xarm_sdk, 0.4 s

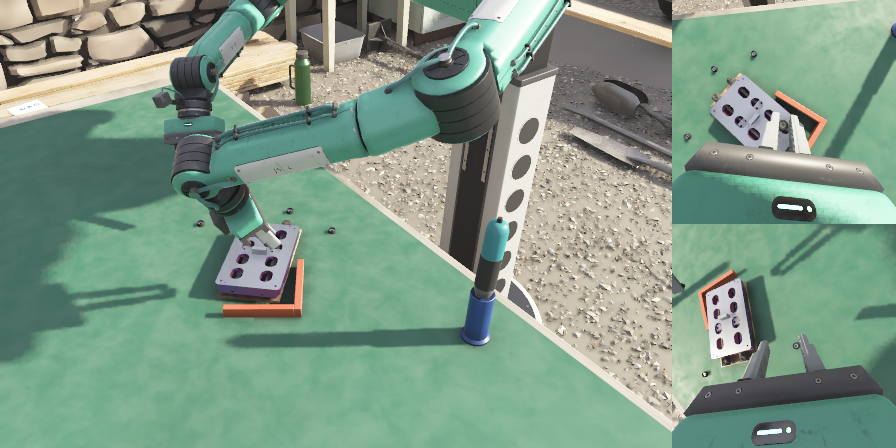R 601 -123 861, 33 51 -80, 66 -73 -19, 44. L 582 134 878, -52 -4 -85, 19 97 -16, 15. Base. Camera 975 887 1527, -46 -66 -59, -82 57 0
right.set_servo_cartesian([600.7, -123.0, 861.4, -166.5, -35.0, 34.6])
right.set_gripper_position(340)
left.set_servo_cartesian([582.4, 133.8, 877.8, -169.6, -29.7, 163.7])
left.set_gripper_position(114)
base.move(0.0, 0.0, 0.0)

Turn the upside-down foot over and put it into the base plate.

right.set_servo_cartesian([603.4, -116.7, 804.1, -179.8, -34.9, 49.0])
left.set_servo_cartesian([588.5, 157.7, 823.8, -179.4, -35.4, 169.4])
left.set_gripper_position(76)
base.move(0.1, -0.1, 0.0)
